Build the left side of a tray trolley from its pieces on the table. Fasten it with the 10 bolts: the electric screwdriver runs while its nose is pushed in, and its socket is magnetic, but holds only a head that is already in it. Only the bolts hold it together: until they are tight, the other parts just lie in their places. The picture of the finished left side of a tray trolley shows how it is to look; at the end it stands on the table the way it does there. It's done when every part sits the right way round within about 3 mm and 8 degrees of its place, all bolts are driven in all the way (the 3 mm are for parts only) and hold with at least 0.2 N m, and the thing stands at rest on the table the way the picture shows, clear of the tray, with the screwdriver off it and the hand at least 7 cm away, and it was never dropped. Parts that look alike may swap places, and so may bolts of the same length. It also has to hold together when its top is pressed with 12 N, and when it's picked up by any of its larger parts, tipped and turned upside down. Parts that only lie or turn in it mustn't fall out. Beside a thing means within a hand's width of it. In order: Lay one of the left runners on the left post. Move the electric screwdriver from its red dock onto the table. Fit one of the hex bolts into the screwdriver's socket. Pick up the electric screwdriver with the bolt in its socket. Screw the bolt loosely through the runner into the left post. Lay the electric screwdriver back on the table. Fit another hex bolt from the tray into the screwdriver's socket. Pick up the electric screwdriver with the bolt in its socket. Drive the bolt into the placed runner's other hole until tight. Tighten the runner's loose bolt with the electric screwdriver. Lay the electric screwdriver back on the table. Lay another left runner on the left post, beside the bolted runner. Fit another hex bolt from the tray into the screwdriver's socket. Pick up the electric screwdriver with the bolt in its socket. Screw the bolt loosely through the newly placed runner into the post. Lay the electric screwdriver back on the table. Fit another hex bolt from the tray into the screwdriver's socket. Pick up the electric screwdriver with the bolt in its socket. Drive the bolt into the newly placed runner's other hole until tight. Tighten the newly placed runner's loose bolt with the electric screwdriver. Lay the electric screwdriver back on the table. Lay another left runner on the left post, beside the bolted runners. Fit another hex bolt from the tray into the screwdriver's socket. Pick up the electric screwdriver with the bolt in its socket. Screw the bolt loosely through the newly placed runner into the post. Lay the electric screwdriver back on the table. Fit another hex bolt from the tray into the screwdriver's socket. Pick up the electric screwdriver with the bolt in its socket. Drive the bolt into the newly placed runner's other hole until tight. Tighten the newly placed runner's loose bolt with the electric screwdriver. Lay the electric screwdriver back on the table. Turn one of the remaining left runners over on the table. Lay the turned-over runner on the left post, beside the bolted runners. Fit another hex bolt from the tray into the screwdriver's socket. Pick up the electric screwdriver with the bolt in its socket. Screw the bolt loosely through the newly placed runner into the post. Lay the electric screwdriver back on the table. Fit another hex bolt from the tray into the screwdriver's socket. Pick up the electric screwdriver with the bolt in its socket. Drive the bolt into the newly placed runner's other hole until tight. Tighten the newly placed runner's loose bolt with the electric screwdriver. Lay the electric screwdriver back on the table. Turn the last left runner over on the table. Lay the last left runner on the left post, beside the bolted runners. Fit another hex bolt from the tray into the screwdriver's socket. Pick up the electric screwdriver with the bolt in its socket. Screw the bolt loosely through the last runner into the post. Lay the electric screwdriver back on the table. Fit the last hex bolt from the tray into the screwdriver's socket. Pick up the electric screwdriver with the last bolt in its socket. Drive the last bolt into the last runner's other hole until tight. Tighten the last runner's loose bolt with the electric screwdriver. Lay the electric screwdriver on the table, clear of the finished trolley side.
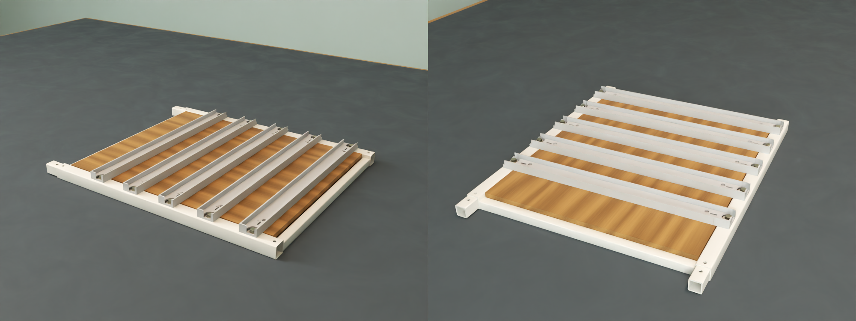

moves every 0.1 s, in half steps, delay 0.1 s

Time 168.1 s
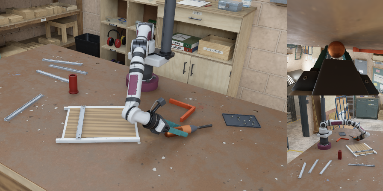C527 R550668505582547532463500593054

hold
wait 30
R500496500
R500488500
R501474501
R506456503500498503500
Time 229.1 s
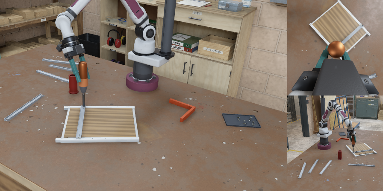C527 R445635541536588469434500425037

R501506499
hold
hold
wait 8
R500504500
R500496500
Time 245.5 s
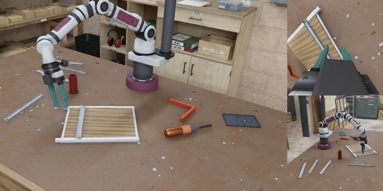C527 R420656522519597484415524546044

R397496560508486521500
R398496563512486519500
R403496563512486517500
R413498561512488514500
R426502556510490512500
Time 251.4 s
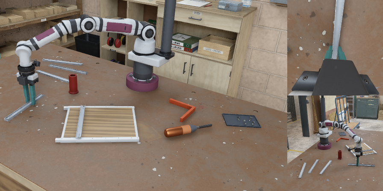C527 R383671549500600500405500531018

R500488500
R507480496500498500500
R519472485500496500500
R537472472500494500500
R558480458501492499500
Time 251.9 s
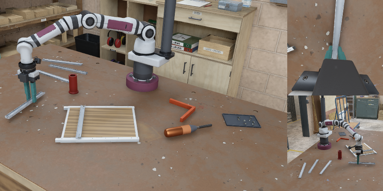C527 R387666545499600499404500528018

R575488449500488497500
R580490449500486497500
R583492452499486499500
R585492453499484499500
R588492456500484497500
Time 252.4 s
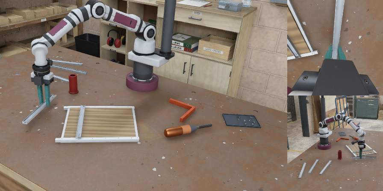C527 R408663532499600499401500516018

R591490461501484499500
R594490464501482499500
R596488467500482497500
R598488474500484497500
R600488478500484497500
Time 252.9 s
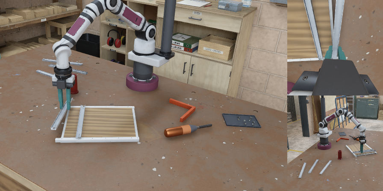C527 R433660523499600499400499501018

R597488484500484497500
R589488490500486497500
R578492493501490499500
R561502496501492499500
R541508500
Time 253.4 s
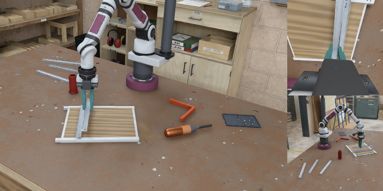C527 R455658520499600500401499489018

R520512499500498497500
R506512500
hold
hold
hold
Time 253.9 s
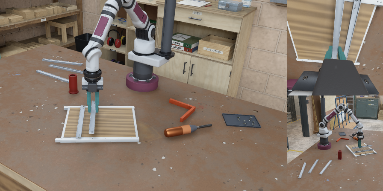C527 R457660520501600500401501489018

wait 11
R500502500
R500510503
R499516507
R499520510
R500522508
R500520506
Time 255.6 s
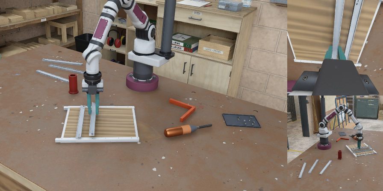C527 R457664522501600500401501489018

R499516504
R500512503
R500508500
hold
R500502500
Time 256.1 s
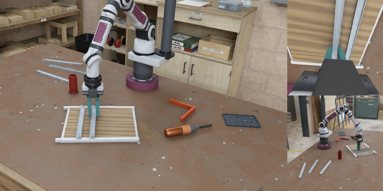C527 R457667523501600500401501489018

hold
R500500500500500500515
R500500500500500500512
hold
hold
hold
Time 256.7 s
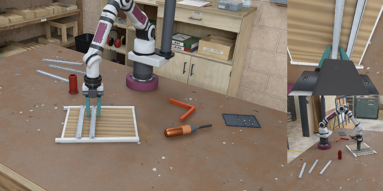C527 R457668523501600500401501489030

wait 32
R500494500
R500484500
R514478502500494500500
R538474506500486500500
R565478506500476500500
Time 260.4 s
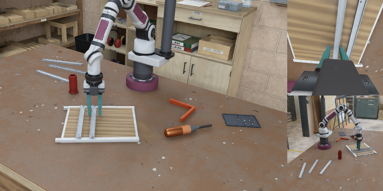C527 R461663523500600499401500484030

R588488508501468499500
R599496511501462499500
R602500510501460499500
R602502510500458497500
R602502510500456497500
